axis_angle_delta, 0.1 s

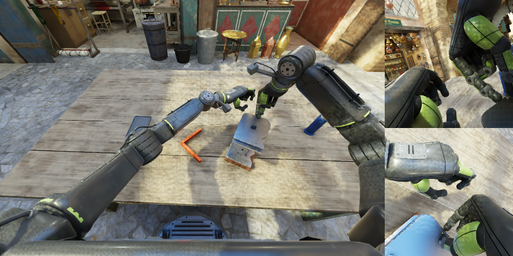R 498 -268 170, -35 8 -93, 91 -21 -36, 2, tips 15 34 124, 16 59 126, 7 43 74, -10 40 66, -21 39 60. L 586 -263 150, 5 -75 -66, -51 55 -66, 11, tips 18 -29 107, 18 -66 108, 6 -43 74, -10 -40 66, -22 -40 59. Base. Head 0 50. Camera 100 -3 558, 64 0 -77, 0 -100 0

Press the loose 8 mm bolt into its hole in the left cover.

right position: 0.0 0.0 -0.3; gripper: 0.0; thumb: 0.0 0.5 -0.1; index: 0.0 -0.5 -0.2; middle: 0.0 0.0 -0.1; ring: 0.0 0.1 -0.1; little: 0.0 0.0 0.0
left position: 0.0 0.0 0.0; thumb: 0.0 0.0 0.0; index: 0.0 0.0 0.0; middle: 0.0 0.0 -0.1; ring: 0.0 0.0 0.0; little: 0.0 0.0 -0.1
